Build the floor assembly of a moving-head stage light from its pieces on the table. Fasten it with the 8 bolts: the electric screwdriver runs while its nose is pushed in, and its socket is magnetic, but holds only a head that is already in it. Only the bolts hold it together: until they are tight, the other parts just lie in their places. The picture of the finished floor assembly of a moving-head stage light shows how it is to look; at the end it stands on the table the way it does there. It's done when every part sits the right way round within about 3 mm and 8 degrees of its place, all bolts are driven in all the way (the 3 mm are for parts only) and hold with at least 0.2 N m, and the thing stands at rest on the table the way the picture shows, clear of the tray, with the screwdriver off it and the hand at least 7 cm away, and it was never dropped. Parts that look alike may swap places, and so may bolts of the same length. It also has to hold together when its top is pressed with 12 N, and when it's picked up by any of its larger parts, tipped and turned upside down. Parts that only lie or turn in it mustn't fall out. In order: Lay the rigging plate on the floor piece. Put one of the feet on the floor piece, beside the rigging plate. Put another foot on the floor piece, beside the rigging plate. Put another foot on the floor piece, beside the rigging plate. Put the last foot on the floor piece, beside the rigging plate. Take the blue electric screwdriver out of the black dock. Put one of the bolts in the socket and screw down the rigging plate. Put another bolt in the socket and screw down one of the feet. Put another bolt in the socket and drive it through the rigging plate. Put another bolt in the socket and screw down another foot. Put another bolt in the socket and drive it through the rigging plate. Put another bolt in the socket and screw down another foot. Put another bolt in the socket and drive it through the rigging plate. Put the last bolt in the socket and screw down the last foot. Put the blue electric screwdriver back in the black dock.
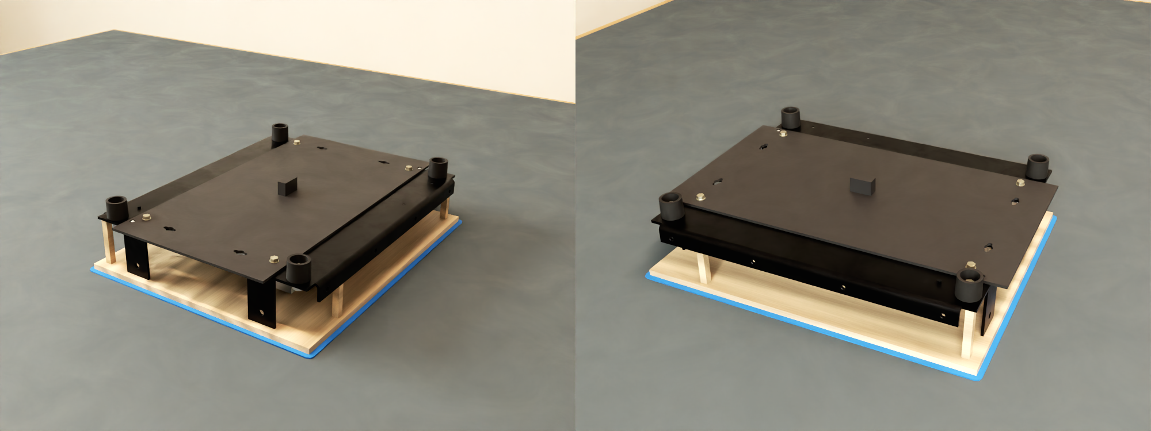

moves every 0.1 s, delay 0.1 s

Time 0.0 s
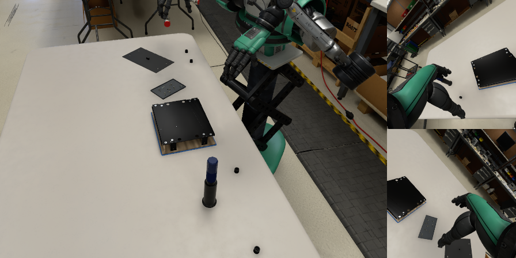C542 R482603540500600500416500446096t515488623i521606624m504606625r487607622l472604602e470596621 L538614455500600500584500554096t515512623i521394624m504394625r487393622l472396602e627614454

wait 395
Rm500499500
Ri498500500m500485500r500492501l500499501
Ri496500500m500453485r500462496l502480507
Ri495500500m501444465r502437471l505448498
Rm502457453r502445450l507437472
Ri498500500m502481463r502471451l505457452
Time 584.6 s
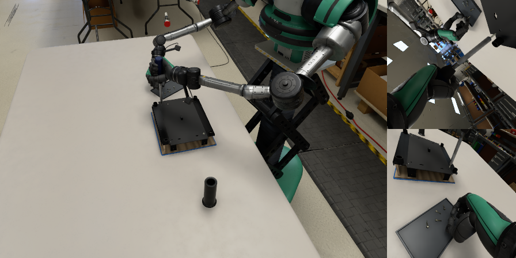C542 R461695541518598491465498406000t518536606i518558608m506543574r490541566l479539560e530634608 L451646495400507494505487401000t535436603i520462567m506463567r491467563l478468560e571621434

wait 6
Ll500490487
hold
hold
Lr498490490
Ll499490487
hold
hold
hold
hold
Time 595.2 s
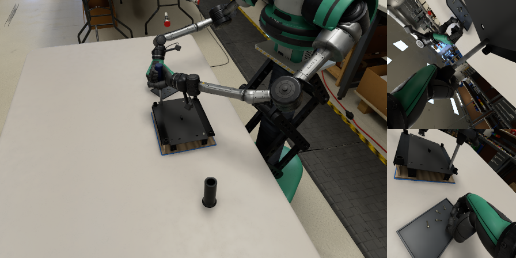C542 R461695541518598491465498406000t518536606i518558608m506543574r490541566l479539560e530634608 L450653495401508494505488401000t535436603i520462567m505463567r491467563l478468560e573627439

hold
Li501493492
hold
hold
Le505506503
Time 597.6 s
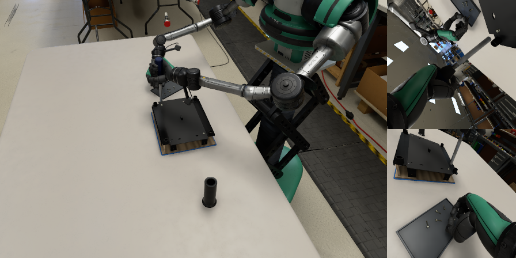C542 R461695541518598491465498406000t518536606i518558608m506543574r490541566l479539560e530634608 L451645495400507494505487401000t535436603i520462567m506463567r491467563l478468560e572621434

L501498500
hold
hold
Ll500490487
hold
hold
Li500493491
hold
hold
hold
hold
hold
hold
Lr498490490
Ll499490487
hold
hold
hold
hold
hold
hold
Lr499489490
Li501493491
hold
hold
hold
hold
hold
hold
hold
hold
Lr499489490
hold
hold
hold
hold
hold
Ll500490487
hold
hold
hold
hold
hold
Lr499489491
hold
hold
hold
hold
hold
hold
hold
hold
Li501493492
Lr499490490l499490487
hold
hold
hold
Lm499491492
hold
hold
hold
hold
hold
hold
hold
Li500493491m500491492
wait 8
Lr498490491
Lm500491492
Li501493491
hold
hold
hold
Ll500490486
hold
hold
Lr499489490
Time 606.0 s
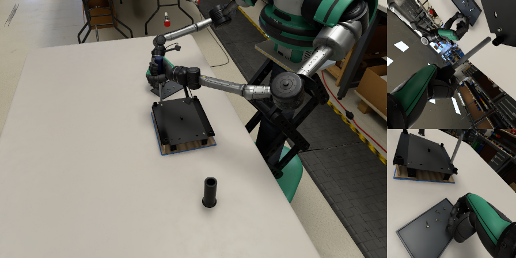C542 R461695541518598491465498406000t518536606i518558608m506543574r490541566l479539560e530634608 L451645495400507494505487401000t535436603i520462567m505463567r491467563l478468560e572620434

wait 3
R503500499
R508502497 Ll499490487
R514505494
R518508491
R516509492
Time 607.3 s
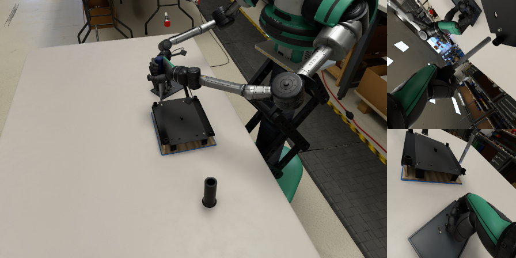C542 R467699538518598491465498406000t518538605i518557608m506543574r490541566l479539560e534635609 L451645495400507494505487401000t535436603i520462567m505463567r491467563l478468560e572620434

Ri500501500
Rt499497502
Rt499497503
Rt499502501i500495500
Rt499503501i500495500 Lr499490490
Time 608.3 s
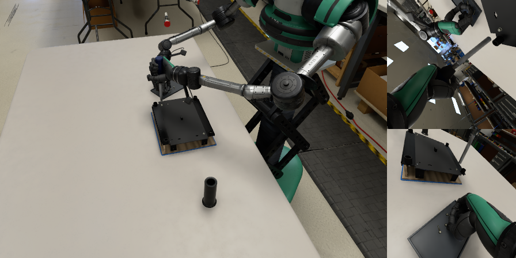C542 R467699538518598491465498406000t518541605i519554607m506543574r490541566l479539559e534635609 L451645495400507494505487401000t535436603i520462567m505463567r491467563l478468560e572620434

Rm500500497l501500497
R501502501m500500497r500500497
R502501501m500500497r500500497l501501498
R502499501m500500497l501500498
R501497501i500496498m500500497r500500497l500500498
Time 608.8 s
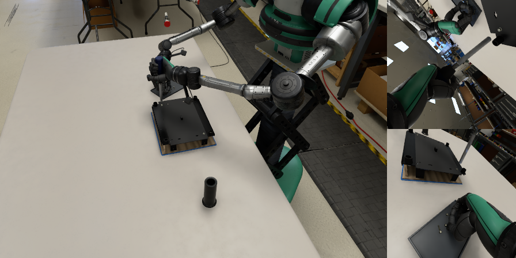C542 R468699538518598491465498406000t518540605i520553607m507543569r490540561l479540556e534635609 L451645495400507494505487401000t535436603i520462567m505463567r491467563l478468560e572620434

R500495501t500504498m500500497l500500498
R500492500m500500497r500500497l500500498
R500492500m500500497r500501497l500501498
Rl500501498
Rm500501498
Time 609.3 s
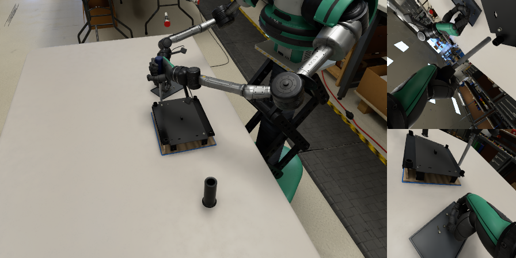C542 R468696538518598491465498406000t518540605i519553607m507544564r490541557l479541552e534634610 L451645495400507494505487401000t535436603i520462567m505463567r491467563l478468560e572620434

Rr499501499l500501499 Li501493492
Rl500501499 Ll499490487
Rm500501499r500501499
Rr500501499
hold
hold
Lr499489491
Rr500501500
hold
Lm500491491
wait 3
L500499500i500493491
R501498500 L499495501
R501496499 L499489504
R500493499499500499500 L497480510500501499500
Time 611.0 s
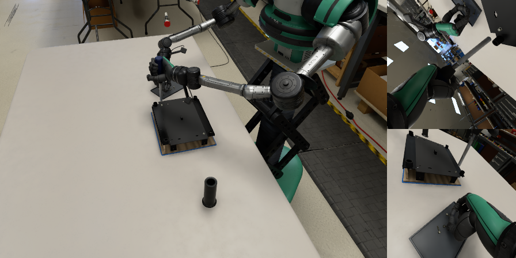C542 R468696538518598491465498406000t518540605i519553607m507545563r490543556l478542551e534634610 L450644496400507494505487401000t535436603i520462567m506463567r491467563l478468560e571619433

R498491499498501498500 L495472517500502499500m500491492
R497489499496502496500 L493464524500504499500l500490487
R497488499495503495500 L492460529500505499500
R496487498494503494500 L491458531500506499500
R496486498493503493500 L491458531500506499500
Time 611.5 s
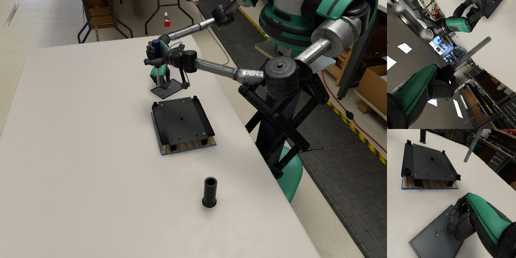C542 R467691537524596485462495408000t518540605i519553607m507545563r490543556l478542551e533634610 L447628507400507500499487401000t535436603i520462567m506463567r491467563l478468560e560601435

R496485497492504491500 L491458532500507500500
R496485497491505490500 L491458533500507500500r498490490
R496484497490505490500 L492462530500507499500
R496484497489505489500 L494467525500505499500
R496484498489505488500 L496475518500504499500i501493492
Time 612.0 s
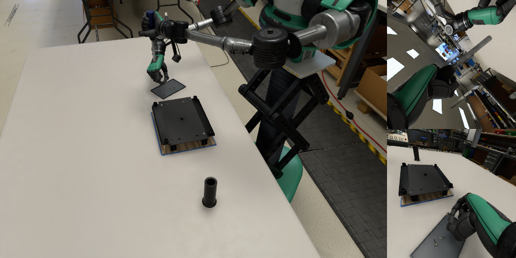C542 R465682535539586466452487413000t518540605i519553607m507545563r490543556l478542551e531635607 L442606524401507513487487402000t535436603i520462567m506463567r490467563l478468560e552585444

R496484498489506488500 L498483512
R496485498489506488500 L499491506500501500500
R496486498488506488500 L500496502l499490487
R496487498488506488500e497502495
R496488498488506488500 Lr499490490
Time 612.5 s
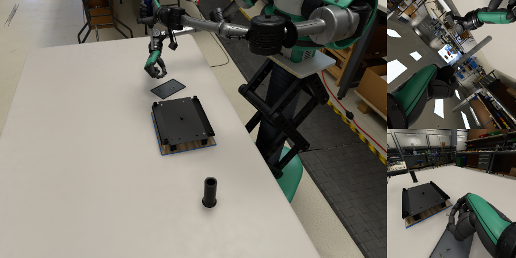C542 R463675533550569447441482421000t518540605i519553607m507545563r490543556l478542551e530637604 L441602528401507515484487402000t535436603i520462567m506463567r490467563l478468560e551582446

R496488498489505488500
R497488498489505487500
R497488498488506487500
R497489497488506488500
R497488497488506488500
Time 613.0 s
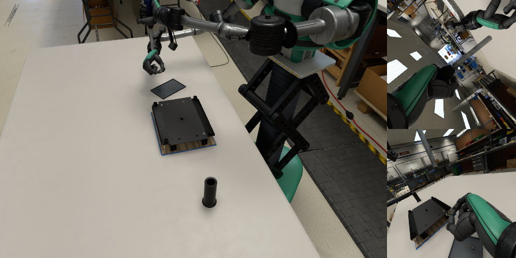C542 R461667531556541428428482433000t518540605i519553607m507545563r490543556l478542551e530639600 L441602528401507515484487402000t535436603i520462567m506463567r491467563l478468560e551582446

R498488497489506488500 Lm499491492
R498488498489506488500
R498488497488506488500
R498487497488506488500 Li502493492
R498487497488506488500
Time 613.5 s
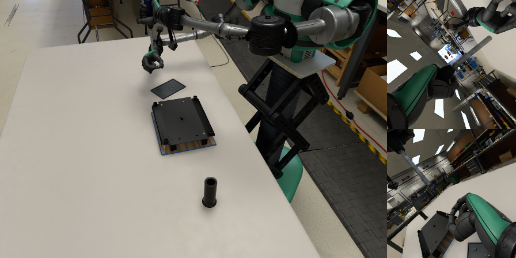C542 R460660529554513417418486445000t518540605i519553607m507545563r490543556l478542551e534642597 L441602528401507515484487402000t535436603i520462567m505463567r491467563l478468560e551582446

R498486497489505488500
R498485497489505488500
R498485496489505489500
R499486496490505490500 Lr499489490
R498486495491505491500 Li501493493
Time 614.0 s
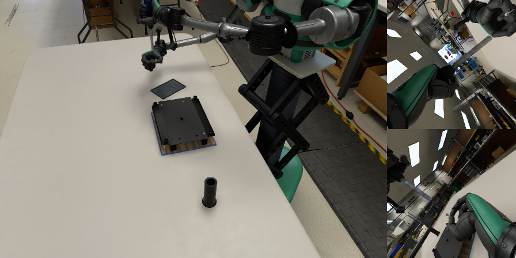C542 R458652528547488412412493454000t518540605i519553607m507545563r490543556l478542551e539646594 L441602528401507515484487402000t535436603i521462567m505463567r491467563l478468560e551582446

R498486496492504491500
R498487497493504492500i500497499
R498487497494503494500 Li500493492
R499488497495502496500e505501500
R500490497496502496500
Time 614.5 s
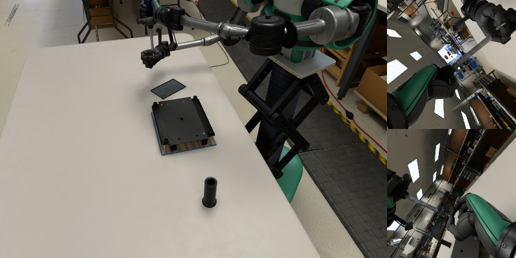C542 R457645526538471412408500460000t518540605i519553607m507545563r490543556l478542551e542647592 L441602528401507515484487402000t535436603i520462567m505463567r491467563l478468560e551582446

R500491498t501505497
R500493499
R500495500
hold
hold
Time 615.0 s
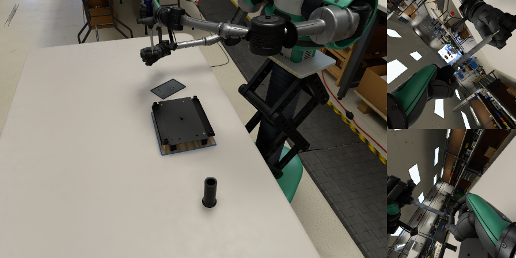C542 R457641525536468412408502461000t518540605i519553607m507545563r490543556l478542551e543647593 L441602528401507515484487402000t535436603i521462567m506463567r491467563l478468560e551582446

Lm500491492
Li501493492
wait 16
Li502493492
hold
hold
hold
Li501493492
hold
hold
hold
Li500493492
hold
hold
hold
hold
hold
hold
hold
hold
hold
Li501493492
hold
hold
hold
hold
hold
hold
hold
hold
hold
hold
hold
hold
Lm499491492
hold
hold
hold
hold
hold
hold
hold
hold
hold
hold
hold
hold
Lm500491492
hold
hold
hold
Li502493492
hold
hold
Li501493492
hold
hold
hold
hold
Lr498490491
R501500501500502500500 Li500493492
R501500501500505500500
R501500500500508500500
R500500500500510500500
R501500500499512500500 Lr499490490
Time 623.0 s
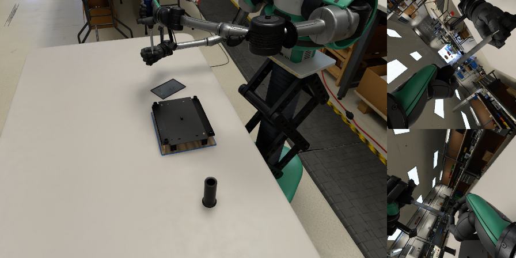C542 R456641525527468409404502471000t518540605i519553607m507545563r490543556l478542551e548649592 L441602528401507515484487402000t535436603i520462567m505463567r490467563l478468560e551582446

R501500500499513500500i500498499
R501500500500512500500 Li501493492
R501500500500510500500
R501500500500507500500
R501499500500505500500
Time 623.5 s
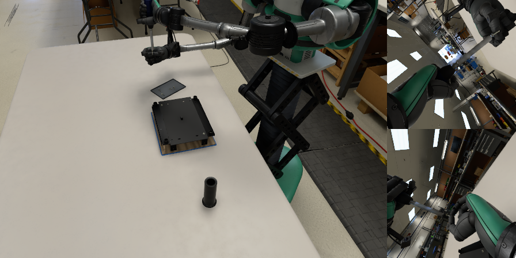C542 R456642525510468406401501489000t518540605i519553607m507545563r490543556l478542551e557651589 L441602528401507515484487402000t535436603i520462567m505463567r490467563l478468560e551582446

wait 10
Lr499490490
hold
hold
Ll500490486
hold
Rt500505496
hold
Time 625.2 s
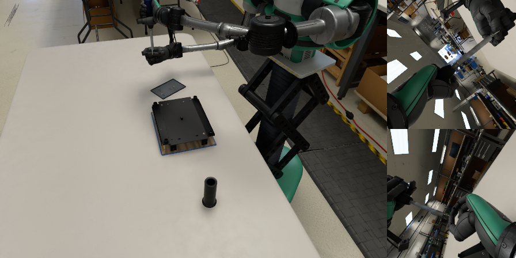C542 R456642525507468406400501492000t518540605i519553607m507545563r490543556l478542551e559652588 L441602528401507515484487402000t535436603i520462567m505463567r491467563l478468560e551582446

hold
R500499500t501504498
Rt501502500i501495497
R500500500
hold
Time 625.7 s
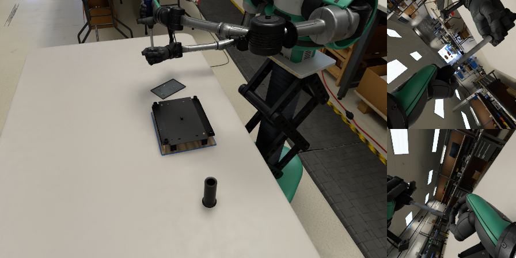C542 R456641525507468406400501492000t518542604i519552607m507545563r490543556l478542551e558652588 L441602528401507515484487402000t535436603i520462567m505463567r491467563l478468560e551582446

Rt501503499i501496498
Ll499491486
hold
Rt500504499
hold
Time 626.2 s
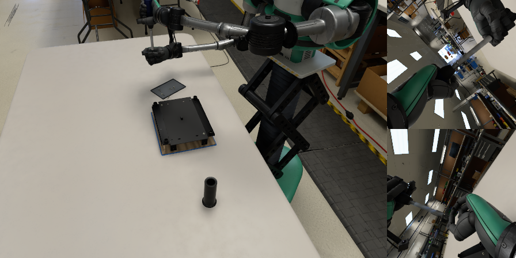C542 R456642525507468406400501492000t518542605i519552608m507545563r490543556l478542551e558652588 L441602528401507515484487402000t535436603i520462567m505463567r491467563l478469560e551582446

hold
Ri500495497
Li502493492
Lm499491491
Rt501504498i501495497
Li501493492
hold
hold
Lm500491492l500490487
hold
hold
Li500493492
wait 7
Li501493492
Ll499490487
hold
hold
hold
hold
hold
R501499500500501500500 L500499500500499499500r500490490
L500499499500497499500
R501499498500503500500e503500501 L500499498500492500500
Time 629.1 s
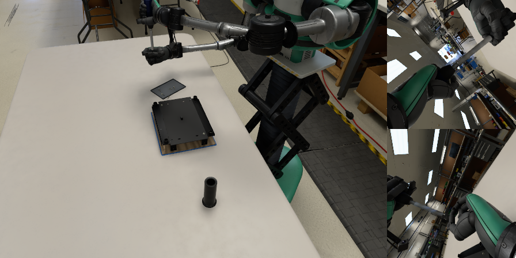C542 R456642525507468405400502493000t517542605i519552608m507545563r490543556l478542551e559652588 L441602527401508513486487402000t535436603i520462567m505463567r491467563l478468560e551581447

R501499497500504500500 L500499495499487500500r499490490
R502499497500504500500e505500503 L501498495499487500500e500485502
R502499498500503500500 L502499496500490499500
L502501497500494499500
Re500499502
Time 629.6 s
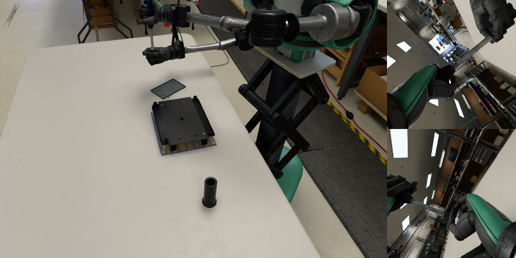C542 R456641524501468405400502498000t517542605i519552608m507545563r490543556l478542551e561652589 L441602525400507495504486401000t535436603i520462567m505463567r491467563l478468560e551576447

L500499499r498490490
hold
hold
hold
hold
hold
hold
hold
hold
hold
hold
hold
hold
hold
hold
Lr499490490
hold
hold
hold
hold
hold
hold
hold
hold
hold
hold
hold
hold
hold
hold
Lm499490492
hold
hold
hold
hold
Lm500491492
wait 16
Ll499490486
hold
Lm500491491
hold
hold
hold
hold
Ll500490486
hold
hold
hold
hold
hold
hold
hold
hold
hold
Lm500491492
hold
hold
hold
hold
Li502493493
Ll499490487
Lm499491492
hold
Li501493492
hold
Li500493492
hold
hold
hold
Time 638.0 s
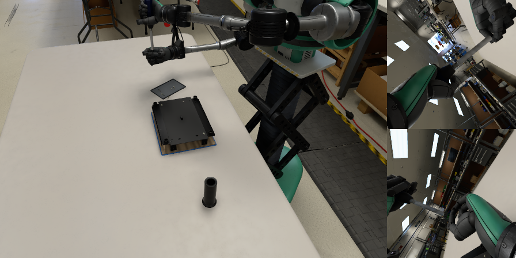C542 R456641524501468405400502498000t518542605i519552608m507545563r490543556l478542551e561651590 L441602525400507495504486401000t535436603i520462567m505463567r491467563l478468560e551576447

hold
hold
hold
hold
hold
hold
hold
Lm500491492
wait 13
Lr498490490
hold
hold
hold
hold
Lm500491491
hold
Lr499490490
hold
hold
Ll499490486
hold
hold
hold
hold
hold
Lm499491492
hold
Ll500490486
hold
Li501493492
hold
hold
hold
hold
Lm500491492
hold
hold
hold
hold
hold
hold
Lr499489490
hold
hold
R501500500
R501504501501500500500t501502499i501497498m500500502r500499501l500499501
R501508504503500501500t500498500i500502499m500499507r500498504l501498503 Ll499490487
R501512510508499502500t500495501i499505500m500499506r500499506l501498504
R502516516514498503500m500499508r500499505l501498507
R503519520520496504500m500498504
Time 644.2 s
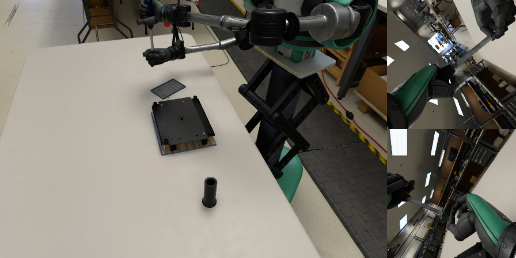C542 R456647527503479402400499497000t518539606i519556607m507544569r490542561l479539555e560650594 L441602524400507495504486401000t535436603i520462567m505463567r491467563l478468560e551576447

R504519521523496504500m500499504r500500502
R504518521525496505500r500500502e493480540
R505517519526495505500l500500501
R504516518527495505500m499501501r500500502
R503514516527495505500
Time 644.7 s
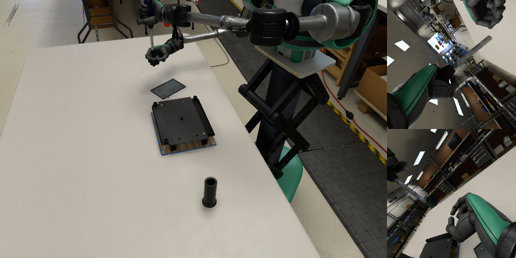C542 R459657537511519402401495488000t517537606i518557608m507543573r490541564l479539559e557640613 L441602525400507495504486401000t535436603i520462567m505463567r491467563l478468560e551576447

R502513515527495506500r500499501
R502513514527495506500r500499501
R502513514527496505500m500500501
R503513513527496505500
R504513512527495505500
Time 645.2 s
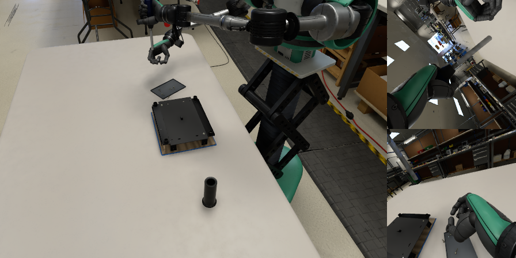C542 R459666545514563423403493477000t517537606i518557608m506543574r490540566l479539560e549623628 L441602525400507495504486401000t535436603i520462567m505463567r491467563l478468560e551576447

R504514511527495505500 Lr499490490
R504514511527495505500
R504514512526495505500
R503514512524496505500
R503513510520497504500
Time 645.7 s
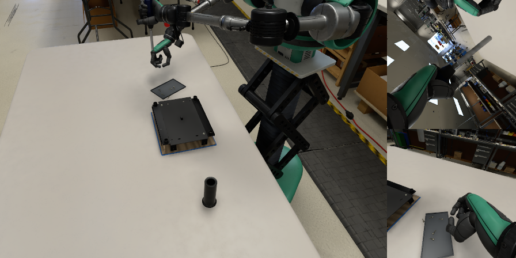C542 R461675553511592462406497466000t517537606i518557608m506543574r490540566l479539560e541609633 L441602524400507495504486401000t535436603i520462567m505463567r491467563l478468560e550576447

R502509507515498503500
R502506505510498502500
R501503503506499502500
R500501501
R500500500500500500500
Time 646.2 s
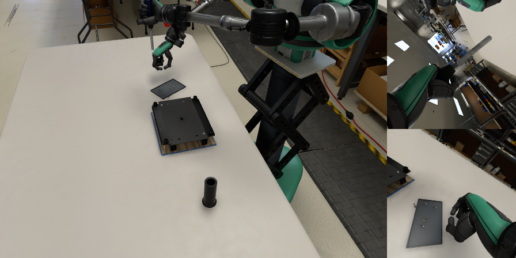C542 R462679557507598481407500463000t517537606i518557608m506543574r490540566l479539560e539610633 L441602525400507495504486401000t535436603i520462567m505463567r491467563l478468560e550576447

hold
hold
hold
Lr498490490
hold
hold
Lm500491491
hold
hold
hold
hold
hold
hold
Ll499490486
Lr499490490
hold
hold
Lm499491492
hold
hold
Ll500490486
hold
hold
hold
hold
Lm500491492
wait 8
Li500493491
hold
Ll499490487
hold
hold
hold
Lr499489491
Li501493492
hold
hold
Lr499490490
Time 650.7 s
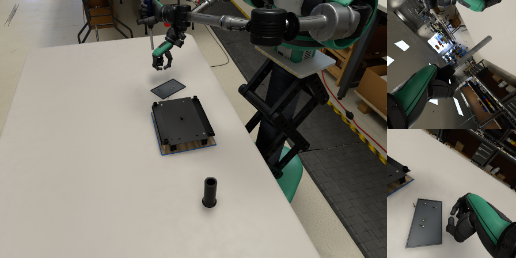C542 R462679557508598481407500463000t517537606i518557608m506543574r490540566l479539560e539610633 L441602525400507495504486401000t535436603i520462567m506463567r491467563l478468560e551576447

hold
hold
hold
hold
hold
hold
hold
hold
hold
hold
Li501493492
hold
Ll500490486
hold
hold
hold
hold
hold
hold
hold
Lm500491491
hold
Ll499491486
hold
Lr498490490
hold
hold
hold
hold
hold
hold
Lm499491492l500490487
hold
hold
Lr499490490
hold
hold
hold
hold
hold
Lm500491492
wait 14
Ll499490487
hold
hold
hold
hold
hold
hold
Lr499490490
hold
hold
hold
hold
hold
hold
hold
hold
hold
hold
Li501493493
hold
hold
hold
hold
hold
hold
Li501493492
hold
hold
hold
hold
hold
hold
hold
hold
hold
hold
hold
Ll500490486
hold
hold
hold
hold
hold
hold
Lm500491491
hold
Rt500498500i500502500 Li500493492
R501502499500498500500t500494500i499505500
R501506498500495500500 Ll499490487
R501512495500490500500
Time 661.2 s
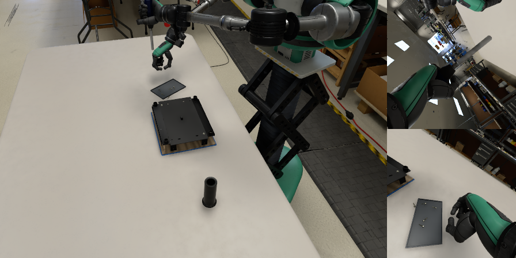C542 R462680557508598481408500462003t517534606i518560608m506543574r490540566l479539560e538609633 L441602525400507495504486401000t535436603i520462567m506463567r491467563l478468560e551576447

R502518493500485500500
R501524492500481500500i500501500
R500528491500479500500 Li501493492
R500527491500482501500
R502524492499487500500
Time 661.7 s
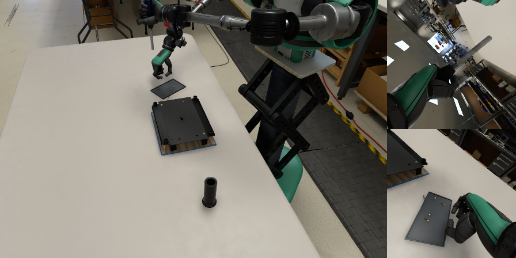C542 R462692553514598485423501436007t517531606i518563608m506543575r490540566l479539560e530611628 L441602525400507495504486401000t535436603i520462567m506463567r491467563l478468560e550576447

R502518495499492500500
R501512498
R500506500 Lm499491492r499490489
R500502501
R498500502
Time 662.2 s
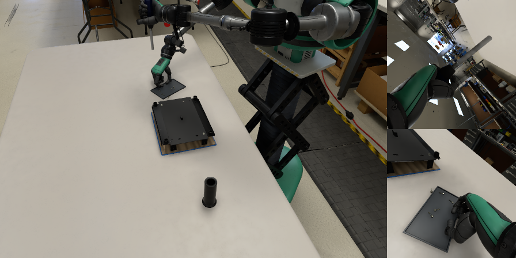C542 R463699551515598485430500429007t517531606i518563608m506543575r490540566l479539560e531617625 L441602525400507495504486401000t535436603i520462567m505463567r491467562l478468560e551576447

R497500504
R496500504
R496499504
R496499505
R494499506
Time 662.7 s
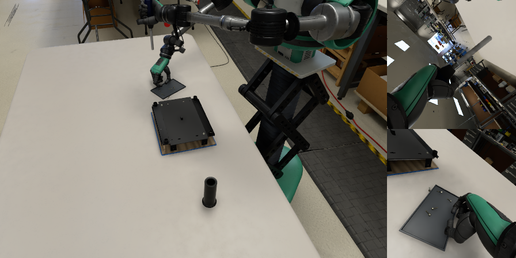C542 R461699553515598485430500429007t518531606i518563608m506543575r490540566l479539560e530617624 L441602524400507495504486401000t535436603i520462567m505463567r491467562l478468560e551576447

R493500507 Lm500491492r498490490
R493501507
R493501508t498500501
R494501506i499501501
R494501507
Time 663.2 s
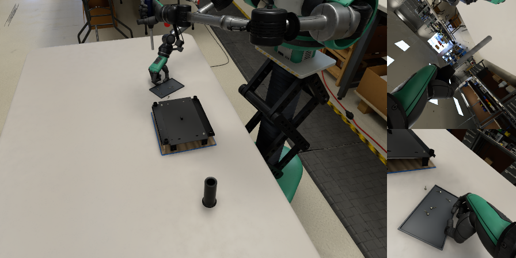C542 R459698555515598485430500429006t519532606i518562607m506543575r490540566l479539560e530617624 L441602524400507495504486401000t535436603i520462567m505463567r490467563l478468560e551576447

R494501507
R496502506 Lr499490490
R498502504
Rt497499500
R498502503
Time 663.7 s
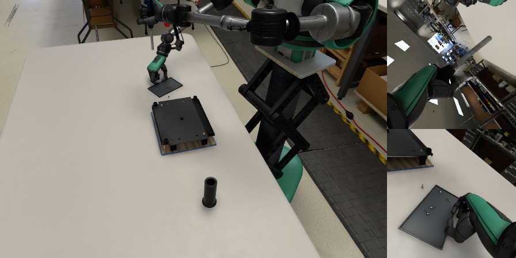C542 R457698557515598485430500429006t518532606i518563608m506543575r490540566l479539560e530618624 L441602524400507495504486401000t535436603i520462567m505463567r491467563l478468560e551576447

hold
Rt497498501
Li501494492
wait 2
R499501502t499503500i500497500
R500499501t499501499i500498499m500500499 Lr499489491
R500495501t500504498i501495498m500500497r500500497l500501498
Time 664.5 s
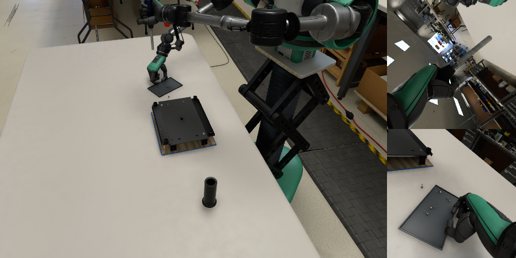C542 R457698557515598486430500429004t518533606i518561608m506543574r490540566l479539560e530618624 L441602524400507495504486401000t535436603i520462567m505463567r491467563l478468560e550576447

R501490500t500505498i501495498l501500497
R502486500m500500497r500500497l501500497
R502486499t500503499i500497499m500500497r500500497l501501497
R500503499t500502499i500497499m500500497r500500497l500500497
R500509500t500502500m500500497r500500497l500500498 Lr499490490
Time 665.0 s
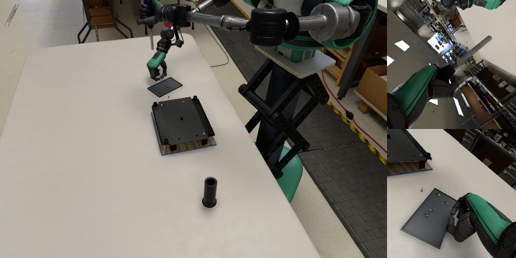C542 R457694557515598486430500429000t518538604i519556606m506543569r490540561l479540555e530615625 L441602525400507495504486401000t535436603i520462567m505463567r491467563l478468560e550576447

Rt500502500i500498500m500500497r500500497l500500498 Li501493492
Rt500502500m500500497l500501498
Rt500502500i500499500m500500497r500501498l500501498
Rt499496502i499505502m500500505r500500505l500499504
Rl500499505
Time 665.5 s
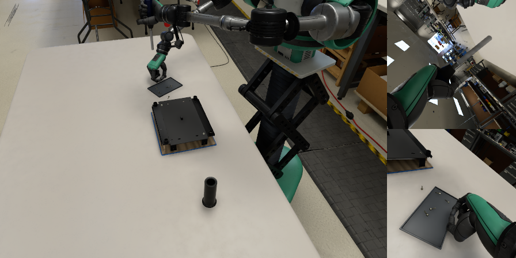C542 R457696557515598485430500429000t518540604i519555606m506543566r490540559l479540553e530616625 L441602525400507495504486401000t535436603i520462567m505463567r491467563l478468560e550576447

hold
Rt500498501l500500502 Ll499491486
Rm500500502r500500502l500500502
Rm500500502
Rm500500502r500500502 Lm500491491
Rm500501502 Ll500490486
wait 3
